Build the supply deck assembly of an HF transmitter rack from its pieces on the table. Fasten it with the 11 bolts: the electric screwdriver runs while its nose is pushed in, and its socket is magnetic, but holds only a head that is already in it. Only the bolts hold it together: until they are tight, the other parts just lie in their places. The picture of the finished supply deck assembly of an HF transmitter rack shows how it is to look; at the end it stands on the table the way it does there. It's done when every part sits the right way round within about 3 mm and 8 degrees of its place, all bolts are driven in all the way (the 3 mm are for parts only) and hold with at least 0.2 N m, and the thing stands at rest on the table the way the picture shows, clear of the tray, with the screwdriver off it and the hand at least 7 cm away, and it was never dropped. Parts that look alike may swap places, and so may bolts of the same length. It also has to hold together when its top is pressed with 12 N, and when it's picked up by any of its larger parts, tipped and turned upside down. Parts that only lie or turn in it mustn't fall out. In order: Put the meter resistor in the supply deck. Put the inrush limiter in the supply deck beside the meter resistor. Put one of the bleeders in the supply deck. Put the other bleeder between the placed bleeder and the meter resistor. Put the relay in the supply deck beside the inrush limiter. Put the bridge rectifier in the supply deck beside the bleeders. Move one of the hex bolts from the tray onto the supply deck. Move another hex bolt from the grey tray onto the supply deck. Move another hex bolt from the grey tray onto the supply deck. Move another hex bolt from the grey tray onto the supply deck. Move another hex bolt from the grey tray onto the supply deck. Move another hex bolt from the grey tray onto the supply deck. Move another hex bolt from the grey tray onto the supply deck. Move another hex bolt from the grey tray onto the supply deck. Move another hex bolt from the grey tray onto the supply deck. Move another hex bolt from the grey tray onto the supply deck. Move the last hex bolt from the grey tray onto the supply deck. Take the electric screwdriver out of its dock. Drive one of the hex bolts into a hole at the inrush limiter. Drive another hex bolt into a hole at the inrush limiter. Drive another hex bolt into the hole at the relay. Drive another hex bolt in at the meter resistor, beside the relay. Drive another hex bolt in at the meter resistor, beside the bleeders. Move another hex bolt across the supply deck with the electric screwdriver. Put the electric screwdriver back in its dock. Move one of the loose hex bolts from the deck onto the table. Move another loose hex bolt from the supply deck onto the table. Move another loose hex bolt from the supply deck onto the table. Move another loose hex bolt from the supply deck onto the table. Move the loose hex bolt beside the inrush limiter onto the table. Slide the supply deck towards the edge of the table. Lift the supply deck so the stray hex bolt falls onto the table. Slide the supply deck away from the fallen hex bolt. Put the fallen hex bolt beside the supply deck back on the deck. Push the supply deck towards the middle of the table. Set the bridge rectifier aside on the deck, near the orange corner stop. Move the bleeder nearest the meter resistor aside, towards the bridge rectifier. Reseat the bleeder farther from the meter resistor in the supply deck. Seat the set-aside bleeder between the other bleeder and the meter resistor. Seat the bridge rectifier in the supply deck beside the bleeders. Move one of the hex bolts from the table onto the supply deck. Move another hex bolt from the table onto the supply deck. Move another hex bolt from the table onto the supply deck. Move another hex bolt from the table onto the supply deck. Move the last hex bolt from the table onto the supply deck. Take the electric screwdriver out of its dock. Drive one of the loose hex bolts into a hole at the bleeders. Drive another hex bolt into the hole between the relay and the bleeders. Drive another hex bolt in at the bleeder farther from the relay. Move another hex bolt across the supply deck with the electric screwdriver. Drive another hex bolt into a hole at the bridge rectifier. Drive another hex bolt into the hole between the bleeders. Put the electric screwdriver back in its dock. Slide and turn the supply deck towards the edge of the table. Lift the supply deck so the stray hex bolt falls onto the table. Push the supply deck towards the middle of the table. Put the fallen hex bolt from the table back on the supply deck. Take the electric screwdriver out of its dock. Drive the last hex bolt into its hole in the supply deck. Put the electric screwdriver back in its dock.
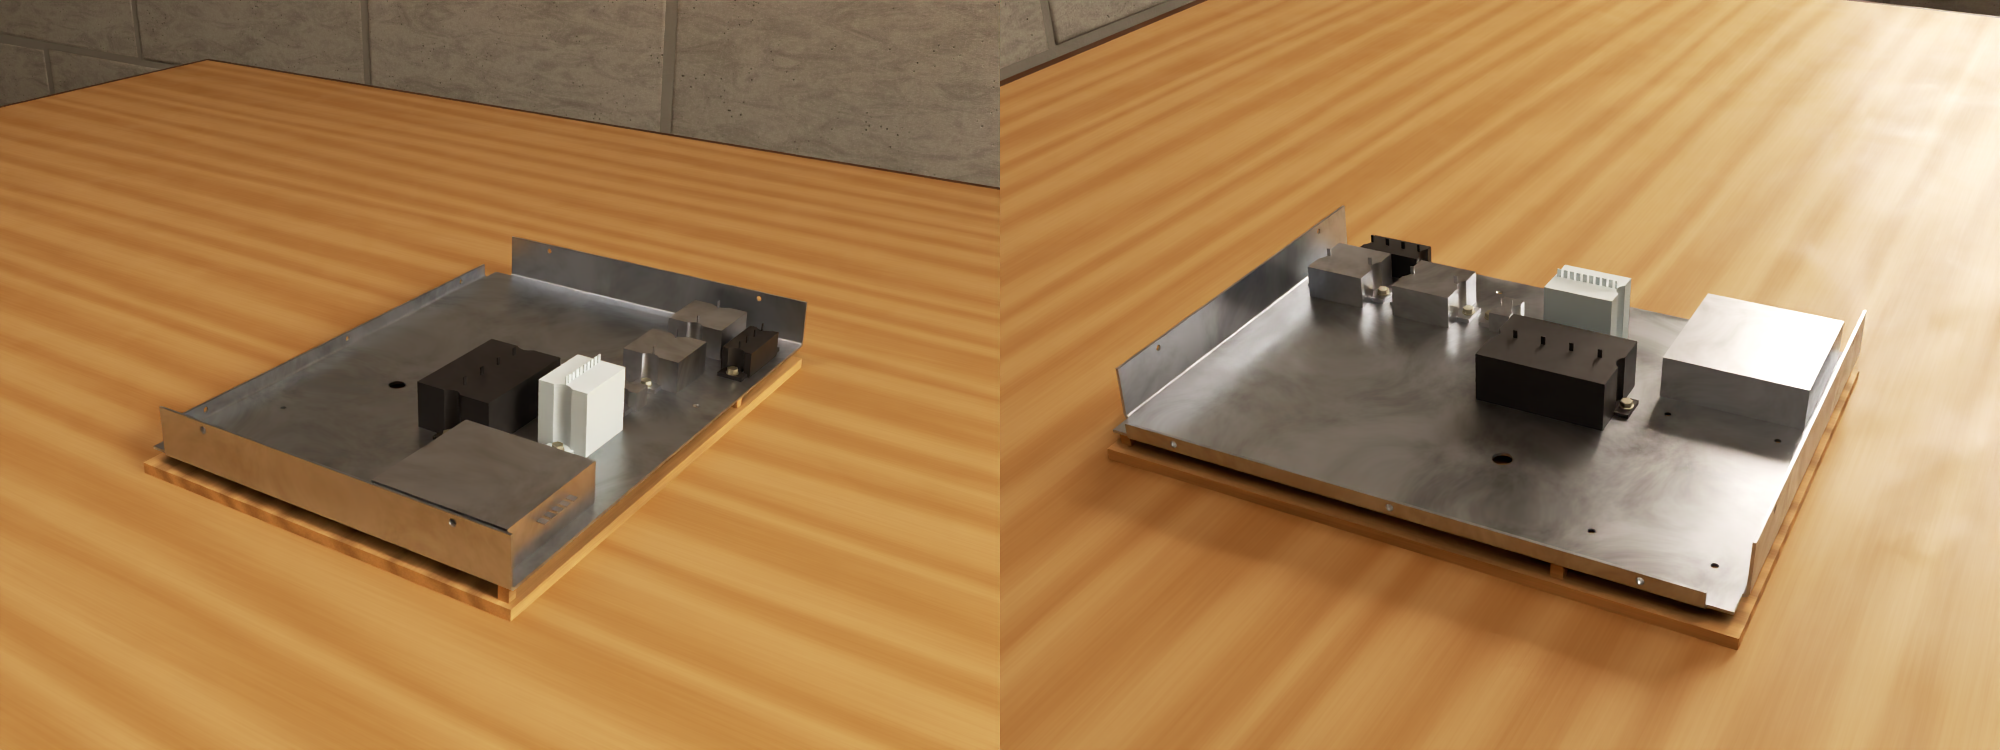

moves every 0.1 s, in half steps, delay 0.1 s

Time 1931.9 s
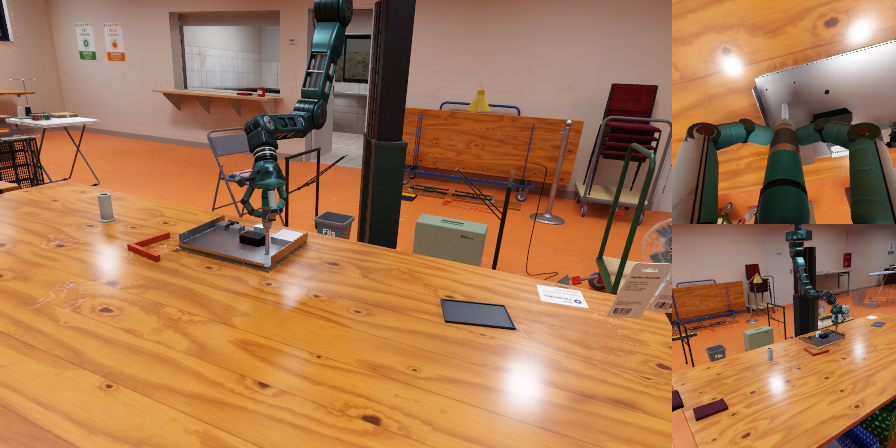C520 R460596515501600499462501592024t500479635i519511634m484509634e482533591

R472500510i482495488m511490491
R471500511i482495488m511490491
R471500511i482495488m511490491
R472498510t500512492i482494488m511490491
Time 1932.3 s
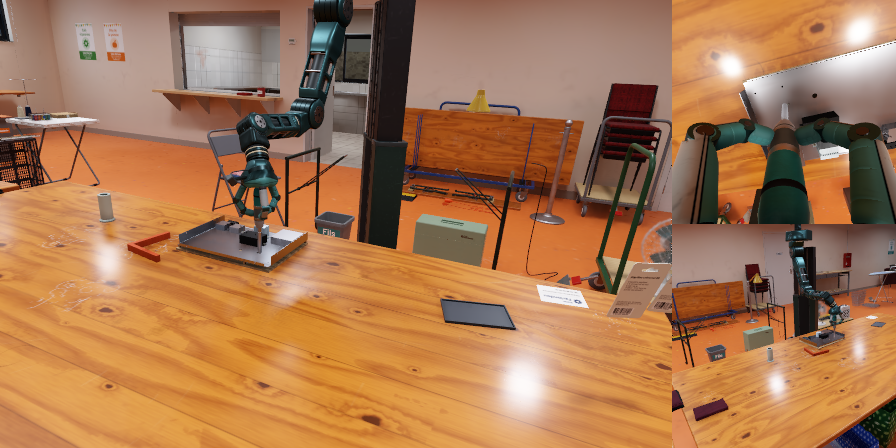C520 R454596518501600499462501592024t500479635i519511634m484509634e480532591

R474496509i482494488m511490491
R472498507i482494488m511490491
R472500507i482494488m511490491
R476500509i482494488m511490491
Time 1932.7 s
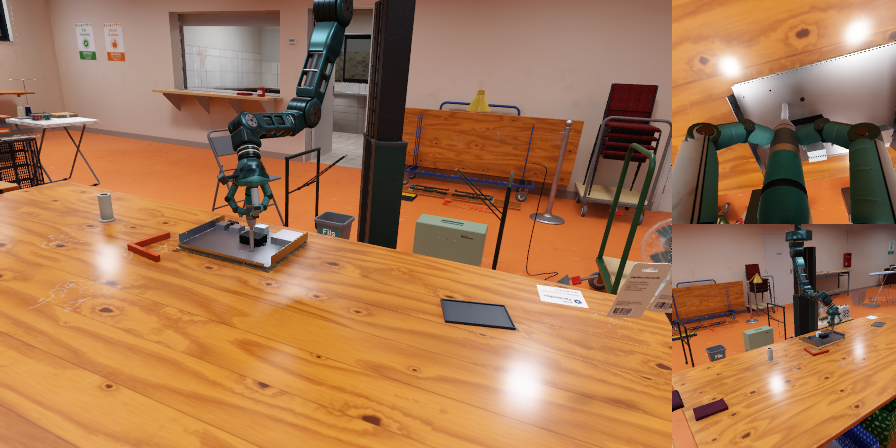C520 R448596519501600499462501592024t500479635i519511634m484509634e477532591

R481500508i482494488m511490491
R487500506i482494488m511490491
Ri482494488m511490491
R497500500i482494488m511491491
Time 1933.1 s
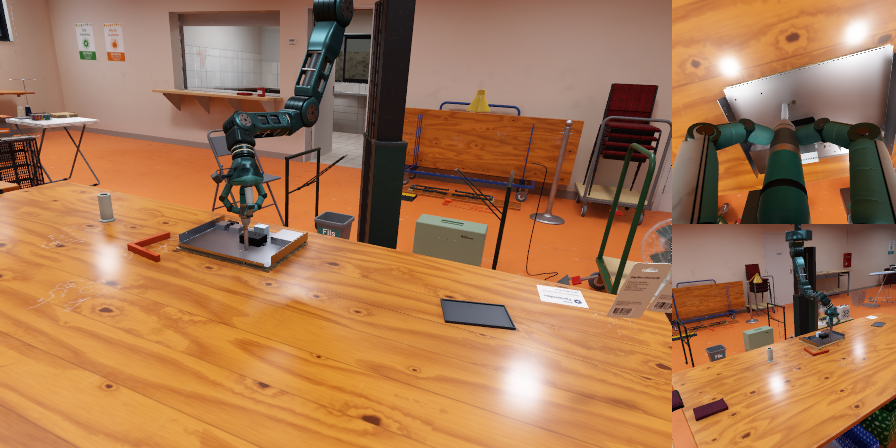C520 R444596521501600499462501592024t500479635i519511634m484509634e475531591

Ri482494488m511491491
Ri482494488m511491491
Ri482494488m511491491
Ri482494488m511491491
Ri482494488m511491491
Ri482494488m511491491
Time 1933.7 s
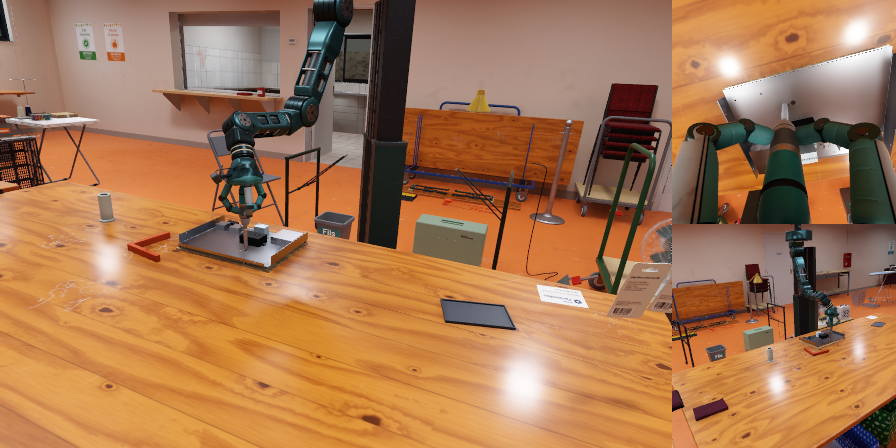C520 R444596521501600499462501592024t500479635i519511634m484509634e475531590

R498498501i482494488m511491491
R498496501i482494488m511491491
R497496500i482494488m511491491
Ri482494488m511491491
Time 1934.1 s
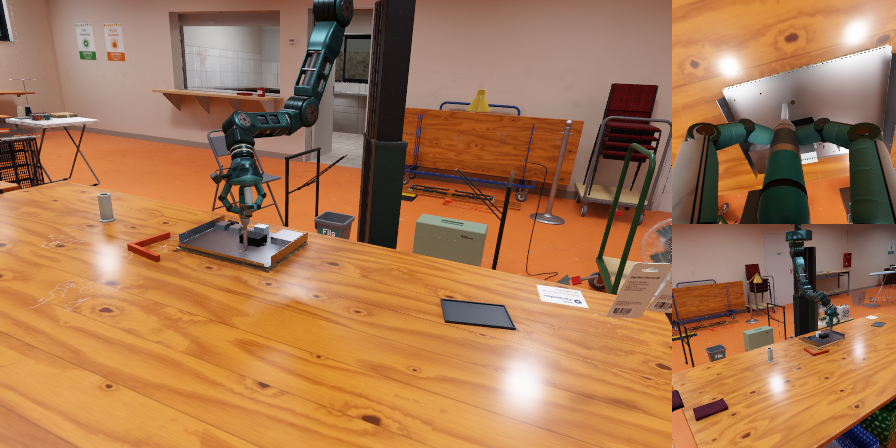C520 R444596521501600500462501592024t500479635i519511634m484509634e475531590

Ri482494488m511491491
Ri482494488m511491491
Ri482494488m512491491
Ri482494488m512491491
Ri482494488m512491491
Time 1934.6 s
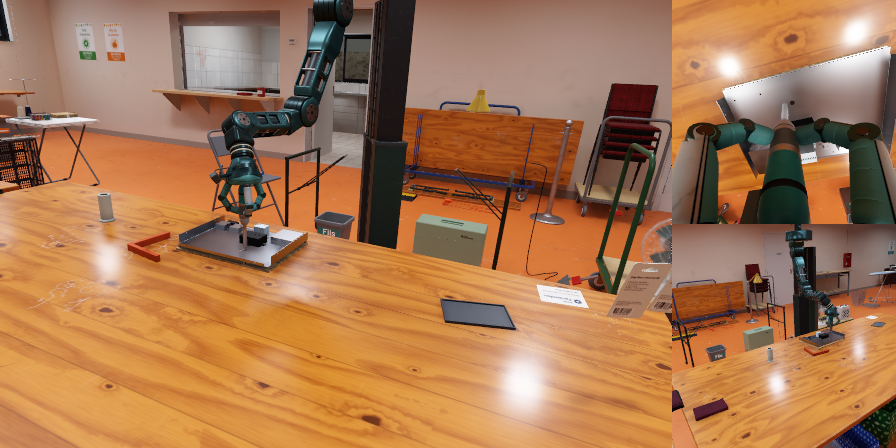C520 R444596521501600499462501592024t500479635i519511634m484509634e475531590

Ri482494488m512491491
Ri482494488m512491491
Ri482494488m512491491
Ri482494488m512491491
Ri482494488m512491491
Ri482494488m512491491
Ri482493488m511491491
R495500504499500498500i482493488m511491491
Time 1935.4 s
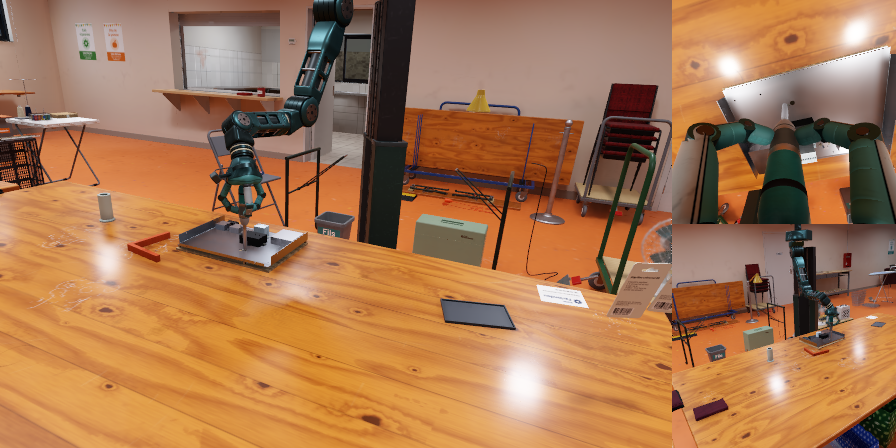C520 R444596521501600499462501592024t500479635i519511634m484509634e475531590

R492500506498500494500i482493488m511491491
R489498506496500493500i482493487m511491491
R488496505496500493500i482493487m511491491
R487496506496500493500i482493487m511491491
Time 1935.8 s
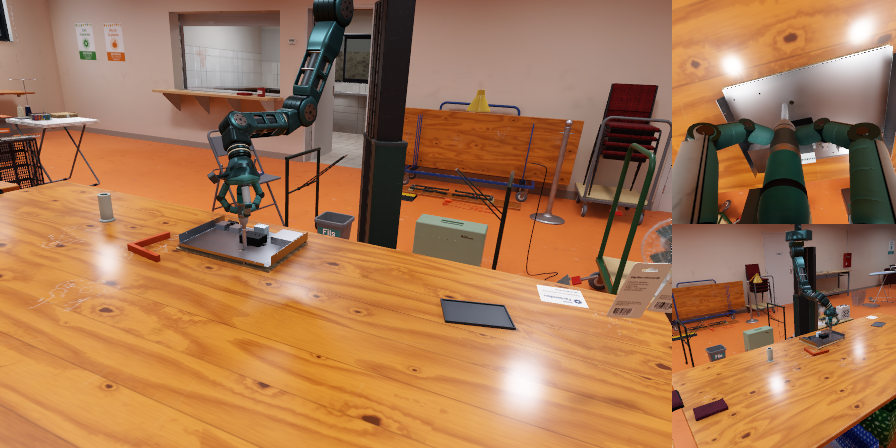C520 R443596522504600498462503592024t500479635i519511634m484509634e474531591

R487498506495500491500i482493487m511491491
R488500507495500491500i482493487m511491491
R488500507495500491500i482493487m511491491
R488500507497500490500i482493487m511491491
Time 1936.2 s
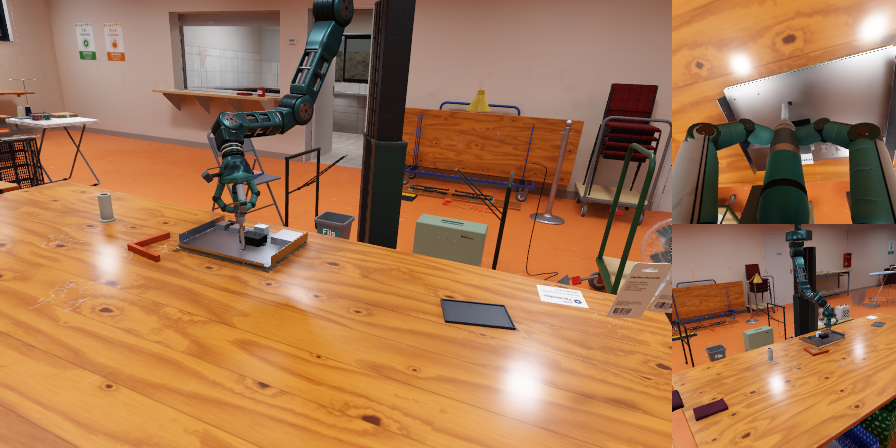C520 R440596523510599495462509592024t500479635i519511634m484509634e471530591

R489498506497500490500i482493487m511491491
R488500505497500490500i482493487m511491491
R488502505495500491500i482493487m511491491
R489502506496500493500i482493487m511491491
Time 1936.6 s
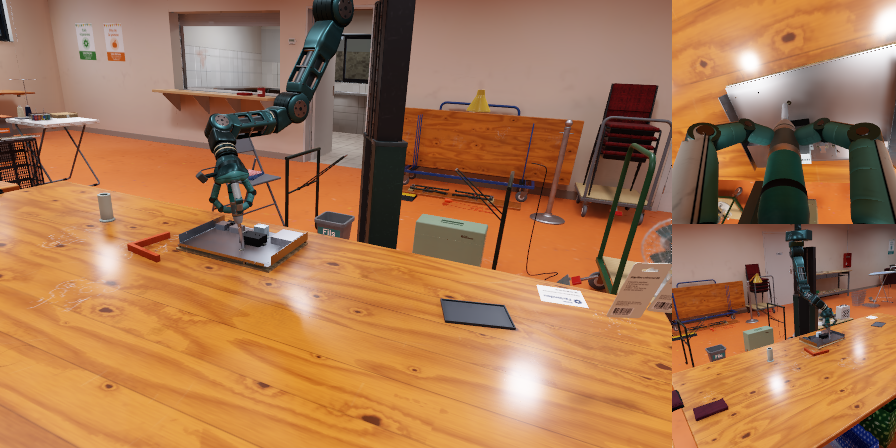C520 R438596524518598492463514592024t500479635i519511634m484509634e467528590

R492500506498500494500i482493487m511491491
R492500506498500494500i482493487m511491491
R491498505498500494500i482493487m511491491
Ri482493487m511491491
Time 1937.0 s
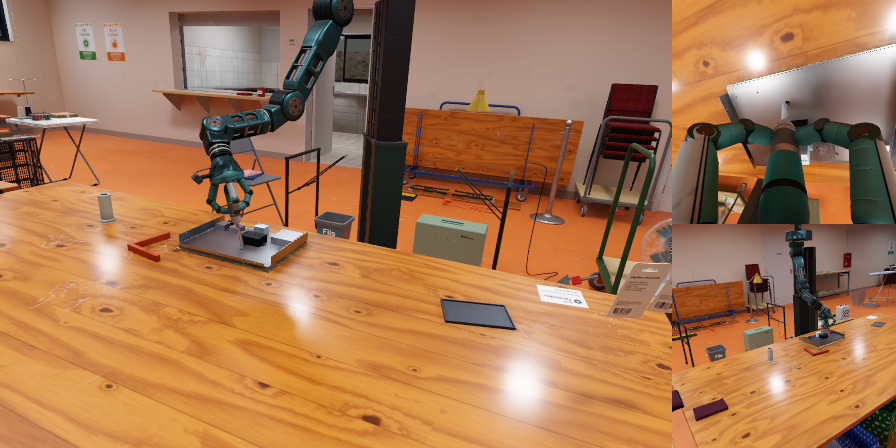C520 R436596525523597490464518591024t500479635i519511634m484509634e464527590

Ri482493487m511491491
Ri482493487m511491491
R498498501i482493487m511491491
Ri482493487m511491491
R497496503i482493487m511491491
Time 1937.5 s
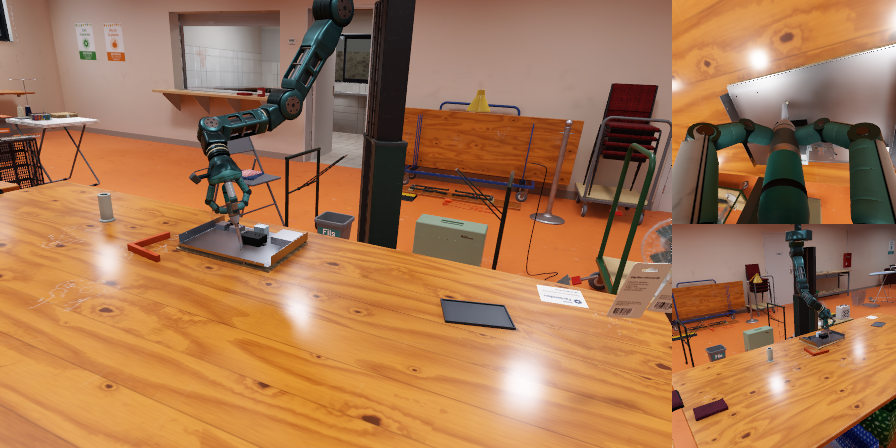C520 R435596525524596489464519591024t500479635i519511634m484509634e462526590

R494496502i482493487m511491491
R491496502i482493487m511491491
R490498503i482493487m511492491
R490500503i482492487m511492491
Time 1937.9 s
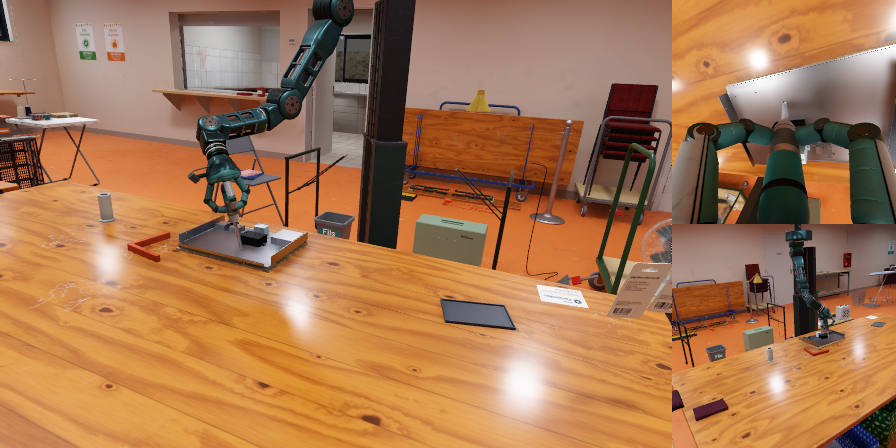C520 R434596526524596489464519591024t500479635i519511634m484509634e462526590

R490502503i482492487m511492492
R493502504i482492487m511492492
Ri482492487m511492492
R498500501i482492487m511492492
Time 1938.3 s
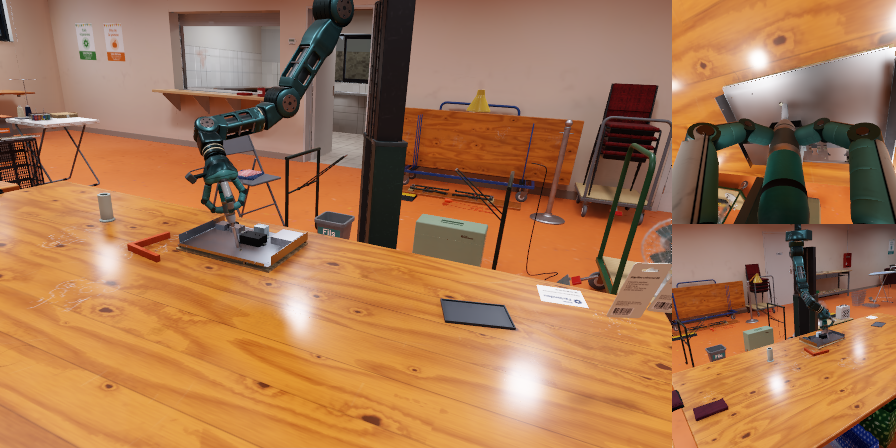C520 R432597526524596489464519591024t500479635i519511634m484509634e460525589

R500500500i482492487m511492492
Ri482492487m511492492
Ri482492487m511492492
Ri482492487m511492492
Ri482492487m511492492
Ri482492487m511492492
Ri482492487m511492492
R500502500i482492487m511492492
R500504500i482492487m511492492
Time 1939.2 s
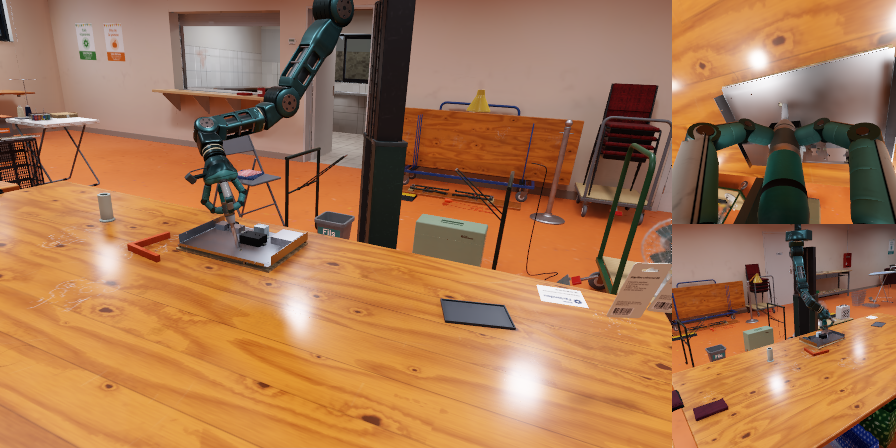C520 R432597526524596489464519591024t500479635i519511634m484509634e460524589

R499504498i482492487m511492492
Ri482492487m511492492
Ri482492487m511492492
Ri482492487m511492492
Ri482492486m511492492
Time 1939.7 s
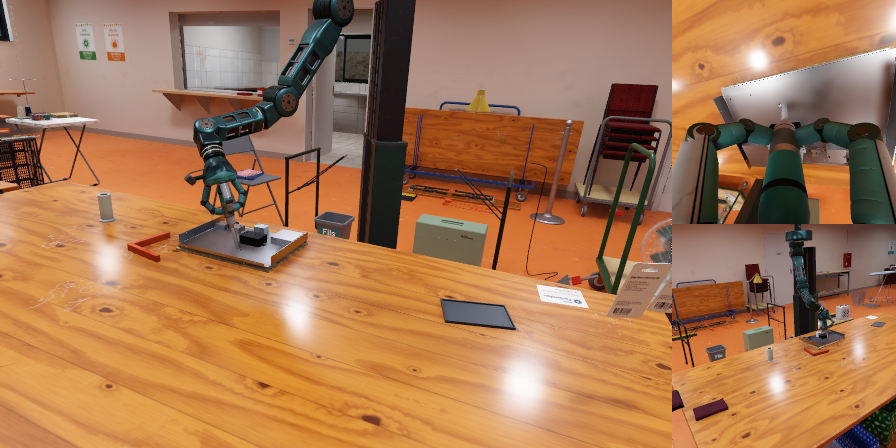C520 R432598526524596489464519591024t500479635i519511634m484509634e459524588

Ri482492486m511492492
Ri482492486m511492492
Ri482492486m511492492
Ri482492486m511492492
Ri481492486m511492492
Ri481492486m511492492
Ri481492486m511492492
Ri481492486m511492492
Ri481492486m511492492
Ri481492486m511492492
Ri481492486m511492492
Ri481492486m510492492
Ri481492486m510492492
Ri481491486m510492492
Ri481491486m510492492
Ri481491486m510492492
Ri481491486m510492492
Ri481491486m510492492
Ri481491486m510492492
Ri481491486m510492492
Ri481491486m510492492
Ri481491486m510492492
Ri481491486m510492492
Ri481491486m510493492
Ri481491486m510493492
Rt501511492i481491486m510493493
Rt501511492i481491486m510493493
Rt501512492i481491486m510493493
Rt501512492i481491486m510493493
Rt501512492i481491486m510493493
Rt501512492i481491486m510493493
Rt501512492i481491486m510493493
Rt501512492i481491486m510493493
Rt501512492i481491486m510493493
Rt501512492i481491486m510493493
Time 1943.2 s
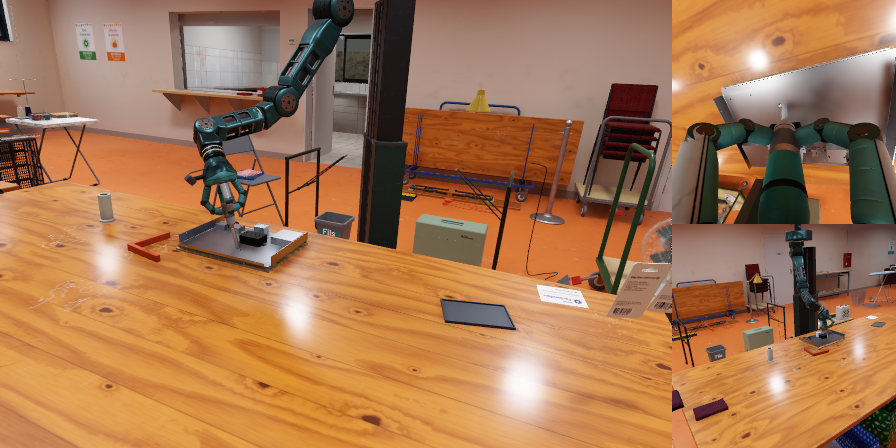C520 R432598526524596489464519591024t500479635i519511634m484509634e459524589

Rt501512492i481491486m510493493
Rt501512492i481491486m510493493
Rt501512492i481491486m510493493
Rt501512492i481491486m510493493
Rt501512492i481491486m510493493
Rt501512492i481491485m510493493
Rt501512492i481491485m510493493
Rt501512492i481491485m510493493
Rt501512492i481491485m510493493
Rt501512492i481491485m510493493
Rt501512492i481491485m510493493
Rt501512492i481491485m510493493
R500498500t501512492i481491485m510493493
R502496499t501512492i481490485m510493493
R503496497t501512492i481490485m510493493
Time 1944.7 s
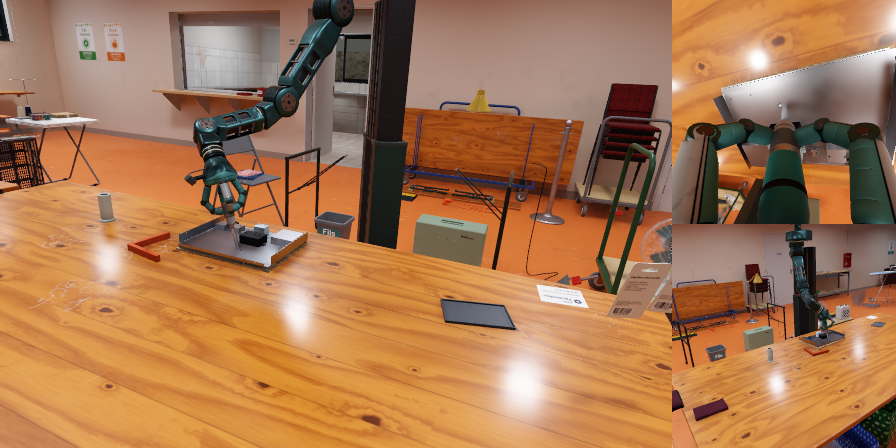C520 R432598526524596489464519591024t500479635i519511634m484509634e459524589

R506496498t501512492i481490485m510493493
R504496499t501512492i481490485m510493493
Rt501512492i481490485m510493493
Rt501512492i481490485m510493493
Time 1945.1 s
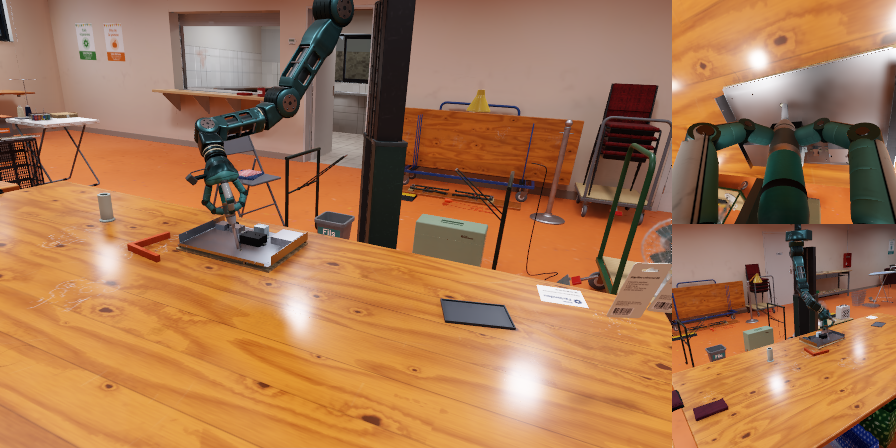C520 R433597526524596489464519591024t500479635i519511634m484509634e460525589

Rt501512492i481490485m510493493
Rt501512492i481490485m510493493
Rt501512492i481490485m510493493
Rt501512492i481490485m510493493
Rt501512492i481490485m510493493
Rt501512492i481490485m510493493
Rt501512492i481490485
Rt501512492i481490485
R502498499t501512492i481490485
R506498498t501512492i481490485
R506498498t501512492i481490485
R506500498t501512492i481490485
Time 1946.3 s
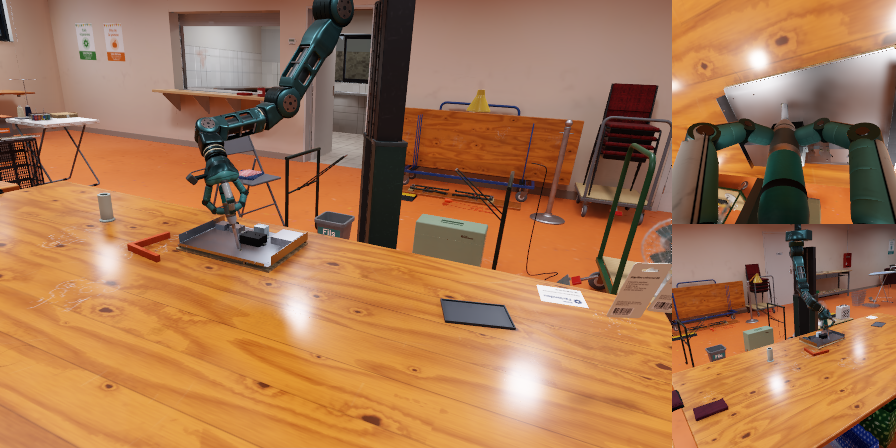C520 R433597525524596489464519591024t500479635i519511634m484509634e460525589

Rt501512492i481490485
Rt501512492i481490485
Rt501512492i481490485
Rt501512492i481490485m510494493
Rt501512492i481490485
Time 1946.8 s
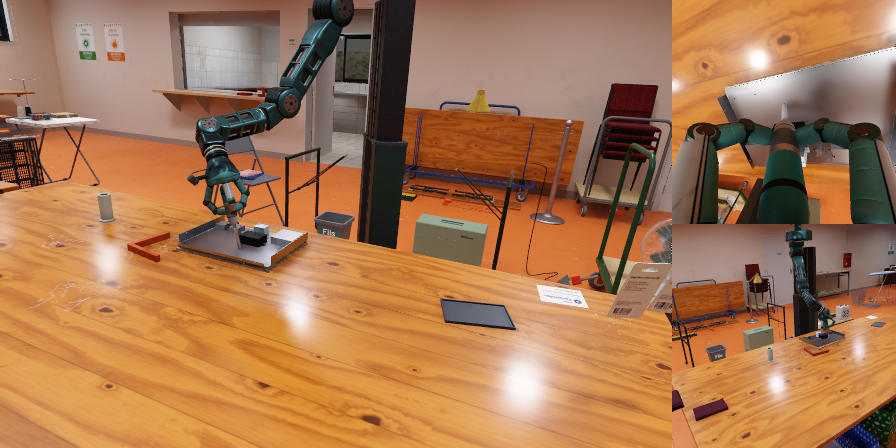C520 R434597525524596489464519591024t500479635i519511634m484509634e461525589

Rt501512492i481490485
Rt501512492i481490485
Rt501512492i481490485
Rt501512492i481490485
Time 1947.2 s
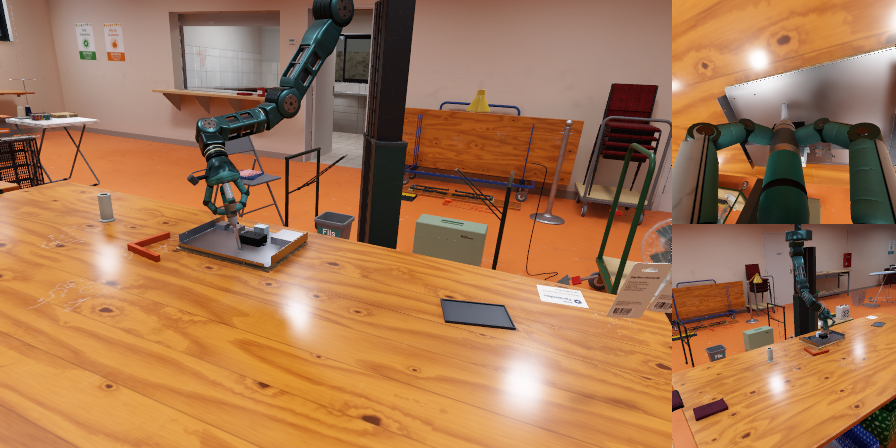C520 R434597525524596489464519591024t500479635i519511634m484509634e461525589

Rt501512492i481490485
Rt501512492
Rt501512492
Rt501512492
Rt501512492
Rt501512492
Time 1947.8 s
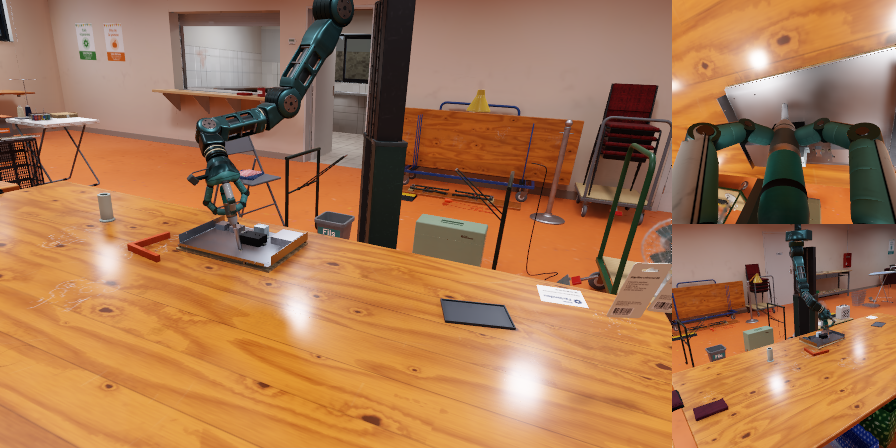C520 R434597525524596489464519591024t500479635i519511634m484509634e461525589

Rt501512492
Rt501512492
Rt501512492
Rt501512492
Rt501512492
Rt501512492
Rt501512492
Rt501512492
Rt501512492
Rt501512492
Rt501512492
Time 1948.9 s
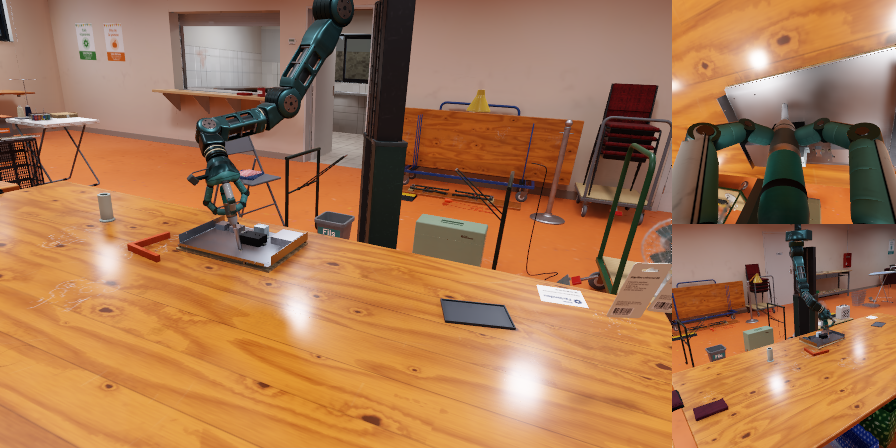C520 R434597525524596489464519591024t500479635i519511634m484509634e461525589

Rt501512492
Rt501512492
Rt501512492
Rt501512492
Rt501512492
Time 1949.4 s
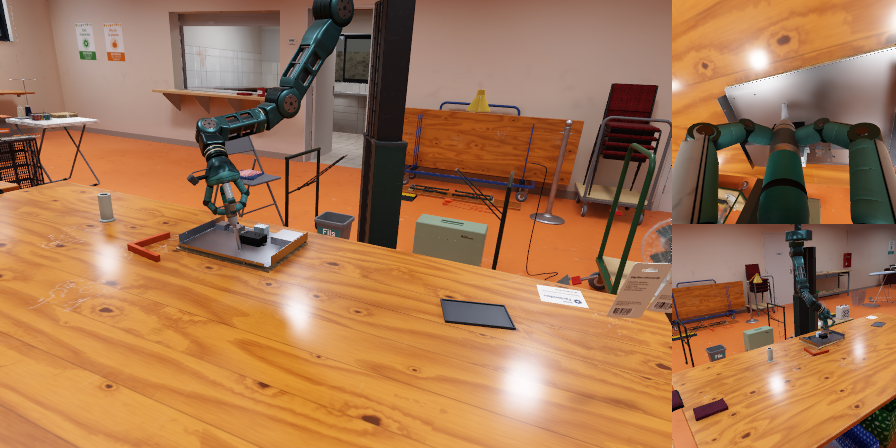C520 R434597525524596489464519591024t500479635i519511634m484509634e461525589

Rt501512492
Rt501512492
Rt501512492
Rt501512492
Rt501512492
Rt501512492
Rt501512492
Rt501512492
Rt501512492
Rt501512492
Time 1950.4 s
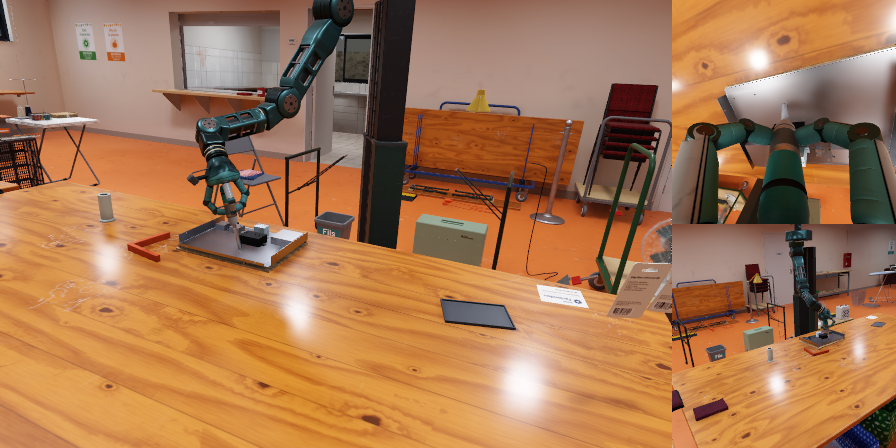C520 R434597525524596489464519591024t500479635i519511634m484509634e461525589

Rt501512492
R499500498t501512492
Rt501512492
Rt501512492
Rt501512492
